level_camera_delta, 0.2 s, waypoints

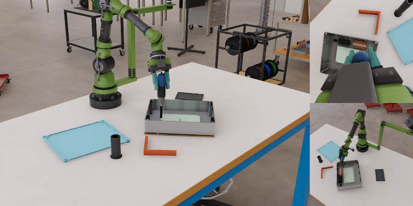R 33 596 1595, 12 88 -45, -97 0 -26, 42. Camera 803, 0 39 92, 100 0 0

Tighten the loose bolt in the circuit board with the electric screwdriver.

R501504500500500500490
